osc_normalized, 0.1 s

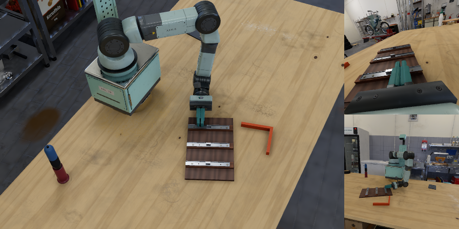R 363 -6 39, 44 -89 -15, -90 -44 0, 5. Camera 917 -1001 1465, -37 53 -77, 86 51 -6

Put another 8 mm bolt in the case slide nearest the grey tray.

[0.000, 0.000, 0.000, 0.000, 0.000, 0.000, 0.58]
